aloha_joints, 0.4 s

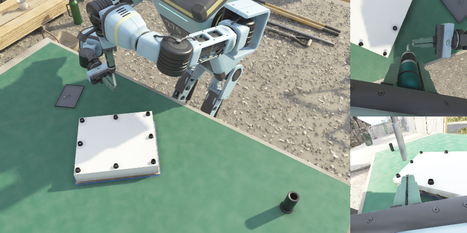R joints 55 44 -53 102 130 -46 97, 439 -60 905, 0 99 -16, 100 0 0, 2. L joints 124 8 -84 91 101 -97 64, 442 -32 1072, 0 -1 -100, -34 -94 1, 31. Torso joints 437. Base. Camera 863 829 1819, -43 -49 -76, -76 65 0
[2.163, 0.143, -1.470, 1.593, 1.760, -1.685, 1.120, 0.28, 0.962, 0.764, -0.929, 1.774, 2.266, -0.796, 1.689, 0.02, 0.437, 0.000, 0.000, 0.000]

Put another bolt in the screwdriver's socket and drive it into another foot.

[2.162, 0.122, -1.469, 1.578, 1.756, -1.682, 1.126, 0.00, 0.971, 0.750, -0.941, 1.777, 2.247, -0.778, 1.706, 0.00, 0.437, 0.000, 0.000, 0.000]
